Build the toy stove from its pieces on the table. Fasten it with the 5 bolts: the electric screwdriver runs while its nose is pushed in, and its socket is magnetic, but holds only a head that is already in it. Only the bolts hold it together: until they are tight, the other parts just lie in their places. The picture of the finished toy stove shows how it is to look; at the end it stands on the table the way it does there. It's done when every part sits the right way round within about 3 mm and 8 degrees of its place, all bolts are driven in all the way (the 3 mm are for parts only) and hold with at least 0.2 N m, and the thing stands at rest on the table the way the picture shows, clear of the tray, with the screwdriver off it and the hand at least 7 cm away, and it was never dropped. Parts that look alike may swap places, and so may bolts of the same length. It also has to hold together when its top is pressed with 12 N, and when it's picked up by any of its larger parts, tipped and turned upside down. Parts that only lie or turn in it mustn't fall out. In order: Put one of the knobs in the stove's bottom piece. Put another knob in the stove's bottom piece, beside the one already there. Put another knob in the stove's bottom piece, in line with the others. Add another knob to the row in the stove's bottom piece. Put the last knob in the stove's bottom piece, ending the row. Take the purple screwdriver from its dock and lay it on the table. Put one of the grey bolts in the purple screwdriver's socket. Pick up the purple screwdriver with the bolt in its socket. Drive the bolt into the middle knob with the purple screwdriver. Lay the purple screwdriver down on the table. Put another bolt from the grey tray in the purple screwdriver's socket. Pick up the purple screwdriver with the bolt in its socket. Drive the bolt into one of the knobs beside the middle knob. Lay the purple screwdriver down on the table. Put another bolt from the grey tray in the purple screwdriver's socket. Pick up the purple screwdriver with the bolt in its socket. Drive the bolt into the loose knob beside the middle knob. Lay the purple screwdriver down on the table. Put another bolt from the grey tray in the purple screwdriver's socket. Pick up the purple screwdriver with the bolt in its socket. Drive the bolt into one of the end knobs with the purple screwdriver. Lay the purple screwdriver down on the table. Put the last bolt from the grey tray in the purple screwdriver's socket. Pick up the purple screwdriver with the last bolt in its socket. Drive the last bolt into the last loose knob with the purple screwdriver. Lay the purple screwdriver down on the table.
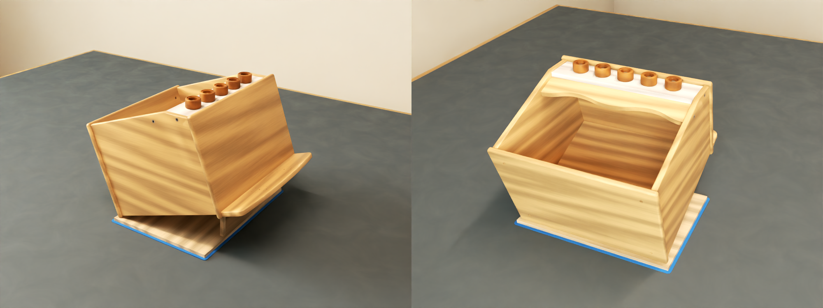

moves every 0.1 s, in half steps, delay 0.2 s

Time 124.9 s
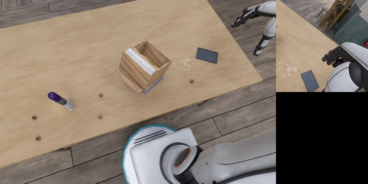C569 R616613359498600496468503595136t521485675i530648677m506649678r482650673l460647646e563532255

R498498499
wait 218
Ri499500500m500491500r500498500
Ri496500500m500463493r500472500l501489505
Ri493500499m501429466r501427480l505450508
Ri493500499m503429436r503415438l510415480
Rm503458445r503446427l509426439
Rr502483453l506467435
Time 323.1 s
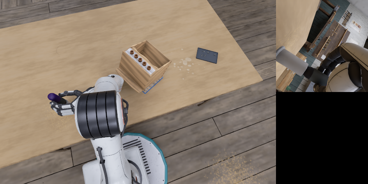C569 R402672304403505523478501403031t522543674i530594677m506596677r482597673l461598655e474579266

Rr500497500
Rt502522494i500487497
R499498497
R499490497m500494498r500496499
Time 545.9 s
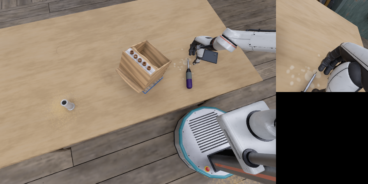C569 R586679377495599485499515599055t521529677i530605678m506605678r482606673l461609655e655562290

R500502467497564501500
R500504467497562501500
R501506465497562501500
R501506465497562501500
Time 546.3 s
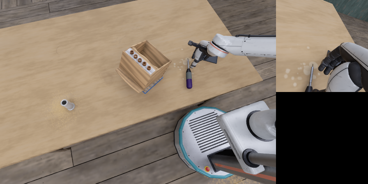C569 R585679371487599489544516588056t521528677i530605678m506605678r482606673l461609655e650563290

R501506465497562501500
R499506464497562501500
R499508464496562502500
R499512464496564502500
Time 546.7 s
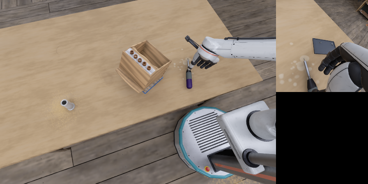C569 R584680364482598496579517558056t521528677i530605678m506605678r482606673l461609655e644565292

R501512465496558502500
R500514467496552502500
R499518471496540502500
R499520478494528501500
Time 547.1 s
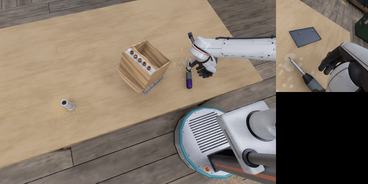C569 R584682357480598505597519516056t521528677i530605678m506605678r482606673l461609655e639568295

R501514487497514501500
hold
R502500497
R501500498497500501500
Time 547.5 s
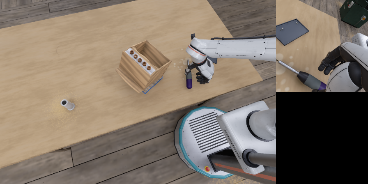C569 R584686353481598508598519494056t521528677i530605678m506605678r482606673l461609655e636569297

hold
hold
hold
hold
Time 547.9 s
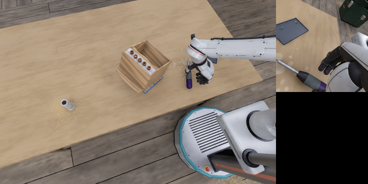C569 R584686353481598508598519494056t521528677i530605678m506605678r482606673l461609655e636569297

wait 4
R500518500
R497540501
R497546501
R498536499
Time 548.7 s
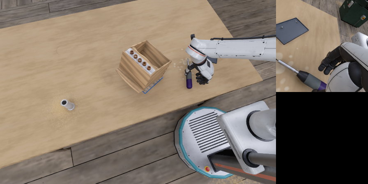C569 R584686353481598507598519494056t521528677i530605678m506605678r482606673l461609655e635570298

R501526498
R503518499
R503508499
R503506499t500502500i500498500m500499500r500497500l500499500
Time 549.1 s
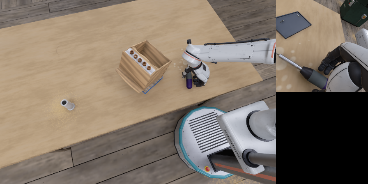C569 R583696353481598507598519494056t521528677i530605678m506605678r482606673l461609655e631573300

Rt500505500i500495500m500495500r500494500l500495500
Rt500505500r500494500
Rt500505500i500495500m500496500r500494500l500495500
Rt500504500i500495500m500495500r500494500l500495500
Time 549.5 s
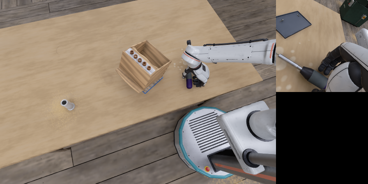C569 R583697353482598508598519493053t521529677i529603678m506604678r482604673l461608655e631573301

Rt500504500i500495500r500494500l500495500
Rt500504500i500495500m500495500r500494500l500495500
Rt500505500i500494500m500495500r500494500l500495500
Rt500499500i500495500m500495500r500494500l500495500
